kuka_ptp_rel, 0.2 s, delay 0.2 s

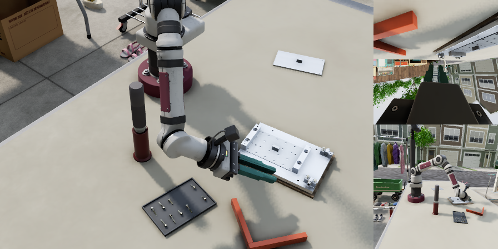R joints 46 60 88 56 77 25, 479 -184 82, 68 58 -45, -57 81 17, 12. Camera 715 -785 821, -45 57 -69, 77 63 1

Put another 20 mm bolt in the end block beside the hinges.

PTP_REL {A1 0.81, A2 -5.15, A3 0.88, A4 -9.63, A5 -7.45, A6 18.91}
